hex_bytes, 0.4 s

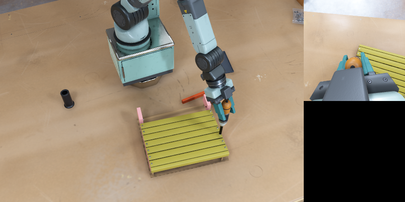R 224 997 720, 31 86 -40, -79 0 -62, 39. Camera 1219, -4 78 62, 100 5 0

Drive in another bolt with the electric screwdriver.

7F8800812800800800AFB
